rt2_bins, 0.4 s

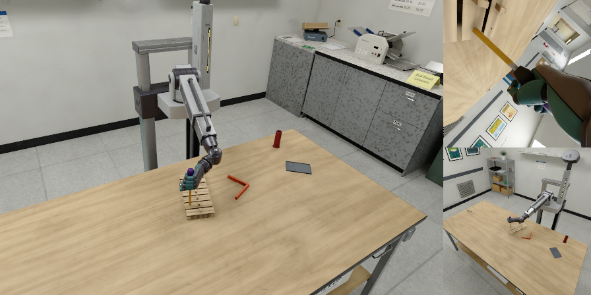R 639 -327 931, -29 -95 -10, 94 -26 -22, 0, tips 36 65 101, 19 31 73, 5 29 74, -8 26 68, -20 28 67. Base. Camera 1591 -749 1815, -69 47 -55, 53 85 6

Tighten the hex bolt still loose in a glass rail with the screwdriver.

0 129 128 127 128 128 128 255 128 128 128 128 128 128 128 128 128 128 128 128 128 128 128 128 128 128
